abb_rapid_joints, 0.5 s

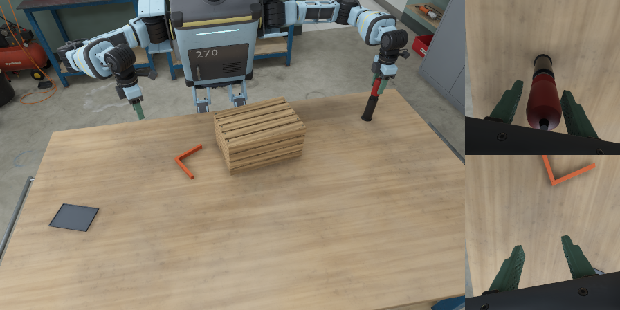R joints 108 65 -68 117 95 -105 -59, 429 -331 266, -1 0 -100, 94 35 -1, 52. L joints 141 100 -116 93 86 -91 80, 339 646 170, 0 1 -100, 100 -8 0, 53. Torso joints 427. Base. Camera 1332 -90 931, -68 7 -73, 15 99 -4
T_ROB_R: MoveAbsJ [107.7,65.4,-68.4,116.7,94.5,-105.0,-58.9], vmax, fine, tool0;
T_ROB_R: g_MoveTo 52.2;
T_ROB_L: MoveAbsJ [141.4,99.6,-115.9,92.8,85.5,-90.7,79.6], vmax, fine, tool0;
T_ROB_L: g_MoveTo 53.3;
Set_torso [427.0];
Set_base [0.0,0.0,0.0];

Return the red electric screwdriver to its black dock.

T_ROB_L: MoveAbsJ [141.6,99.5,-113.8,92.9,85.5,-93.2,79.6], vmax, fine, tool0;
T_ROB_L: g_MoveTo 62.5;
Set_base [0.0,0.2,0.0];
